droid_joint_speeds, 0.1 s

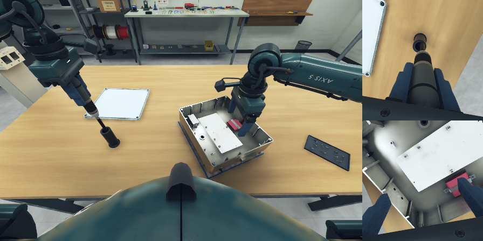R joints 89 50 -86 114 -89 94 -29, 414 -193 168, -1 0 -100, 100 6 -1, 100. L joints 109 62 -92 108 -77 101 -38, 419 293 265, 0 0 -100, -100 -9 0, 29. Torso joints 343. Base. Head 0 48. Camera 108 0 509, 67 0 -74, 0 -100 0

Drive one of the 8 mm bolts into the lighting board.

[-0.11, -0.32, -0.15, -0.17, -0.15, -0.17, 0.29, 0.00, 0.15, -0.14, 0.04, 0.27, 0.23, -0.01, 1.48, 0.86, 0.066, 0.000, 0.000, 0.00, 0.00, 0.00]
